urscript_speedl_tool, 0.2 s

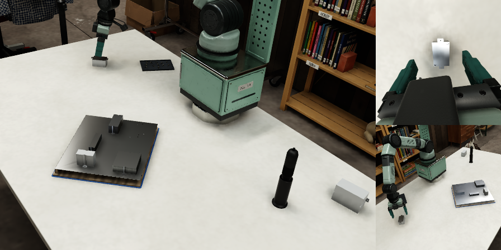R -335 844 1781, -21 98 -1, -7 0 100, 93. Camera 1687, 4 57 82, 100 -7 0

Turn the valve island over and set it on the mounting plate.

speedl(in_tool([-0.014, 0.001, 0.005, -0.02, 0.18, 0.06]), a=5)
rq_move(20)
